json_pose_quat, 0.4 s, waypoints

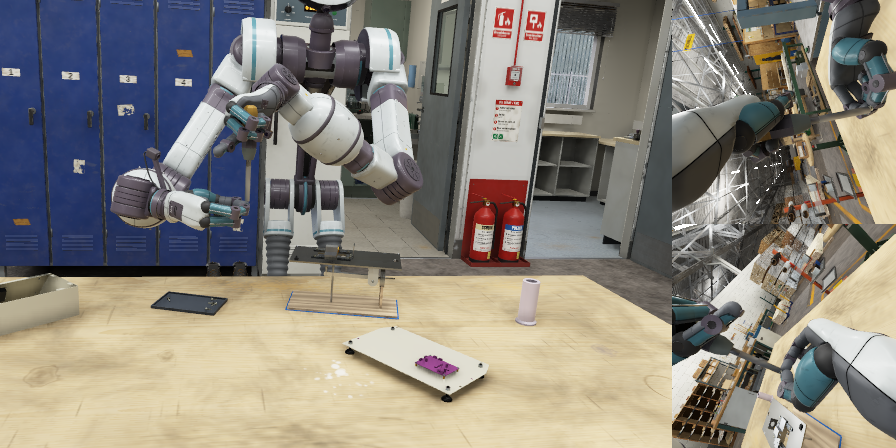R 739 -241 255, -16 99 -2, 98 16 -14, 0, tips 23 49 133, 28 65 135, 9 55 84. L 801 -218 402, 86 32 -40, -40 91 -13, 0, tips 83 -119 98, 31 -44 93, 8 -42 74. Base. Camera 1966 -312 532, -95 20 -24, 19 98 6
{"right": {"position": [0.739, -0.241, 0.255], "rotation": [0.564, -0.500, -0.510, -0.414], "gripper": 0.000, "thumb": [0.023, 0.049, 0.133], "index": [0.028, 0.065, 0.135], "middle": [0.009, 0.055, 0.084]}, "left": {"position": [0.801, -0.218, 0.402], "rotation": [0.544, -0.205, 0.812, 0.060], "gripper": 0.000, "thumb": [0.083, -0.119, 0.098], "index": [0.031, -0.044, 0.093], "middle": [0.008, -0.042, 0.074]}, "base": [0.000, 0.000, 0.000]}

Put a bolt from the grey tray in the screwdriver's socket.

{"right": {"position": [0.738, -0.243, 0.257], "thumb": [0.025, 0.052, 0.132], "index": [0.029, 0.062, 0.133], "middle": [0.009, 0.055, 0.085]}, "left": {"rotation": [0.543, -0.205, 0.812, 0.060], "thumb": [0.083, -0.118, 0.098], "index": [0.032, -0.046, 0.086], "middle": [0.008, -0.046, 0.069]}}
